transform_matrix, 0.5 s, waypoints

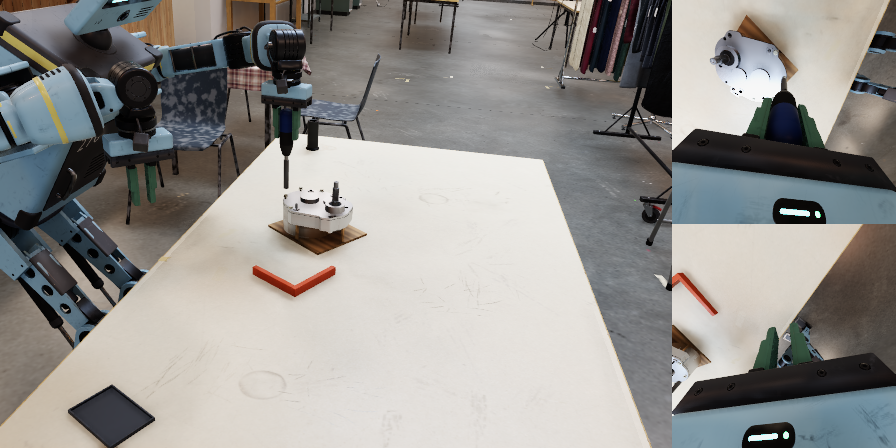R 426 -381 996, 0 0 -100, -70 -71 0, 18. L 588 30 1013, 1 -1 -100, -100 10 -1, 34. Base. Camera 945 -1301 1446, -15 89 -44, 98 19 5
right matrix: 0.712 -0.702 -0.002 0.426 -0.702 -0.712 -0.003 -0.381 0.001 0.004 -1.000 0.996; gripper: 0.018
left matrix: -0.098 -0.995 0.008 0.588 -0.995 0.098 -0.007 0.030 0.006 -0.008 -1.000 1.013; gripper: 0.034
base: 0.000 0.000 0.000

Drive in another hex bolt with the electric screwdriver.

right matrix: 0.712 -0.702 -0.003 0.426 -0.702 -0.712 -0.003 -0.381 0.001 0.004 -1.000 0.996
left matrix: -0.098 -0.995 0.005 0.588 -0.995 0.098 -0.005 0.031 0.005 -0.005 -1.000 1.004; gripper: 0.000
